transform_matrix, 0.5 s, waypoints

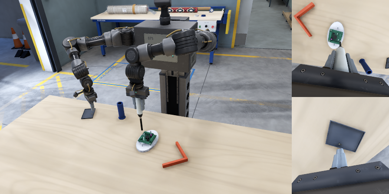R 392 -410 43, 0 1 -100, -55 -84 -1, 0. L 493 17 218, -1 0 -100, 1 -100 0, 30. Base. Camera 1323 507 865, -75 -40 -52, -43 90 -7
right matrix: 0.837 -0.547 0.002 0.392 -0.547 -0.837 0.005 -0.410 -0.001 -0.006 -1.000 0.043; gripper: 0.000
left matrix: 1.000 0.013 -0.007 0.493 0.013 -1.000 0.003 0.017 -0.007 -0.003 -1.000 0.218; gripper: 0.030
base: 0.000 0.000 0.000

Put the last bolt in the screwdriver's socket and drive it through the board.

right matrix: 0.837 -0.546 0.003 0.391 -0.546 -0.837 0.005 -0.410 -0.001 -0.006 -1.000 0.043
left matrix: 0.956 0.294 0.001 0.550 0.294 -0.956 0.000 -0.026 0.001 0.000 -1.000 0.247; gripper: 0.020
